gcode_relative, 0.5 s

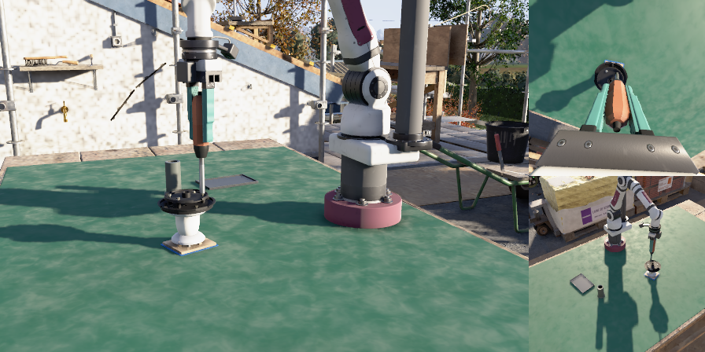R 373 40 217, 1 1 -100, -42 91 0, 29. Camera 615 1044 391, -33 -91 -24, -94 34 -1

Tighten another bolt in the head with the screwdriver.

G91 G1 X-1.1 Y1.0 Z-2.7 A-0.8 B-0.1 C0.0 S0.0
